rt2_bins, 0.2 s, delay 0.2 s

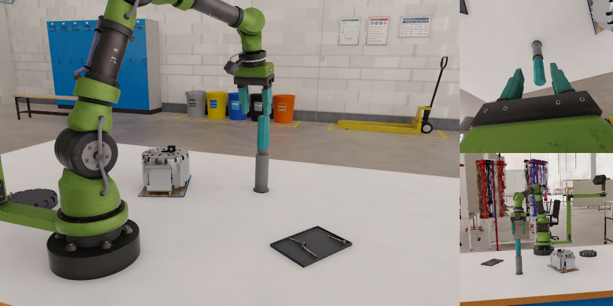R 408 -211 249, 21 -4 -98, 18 98 0, 54. Camera -504 -452 383, 91 31 -26, 33 -94 1

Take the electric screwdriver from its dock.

0 145 125 112 128 128 128 108
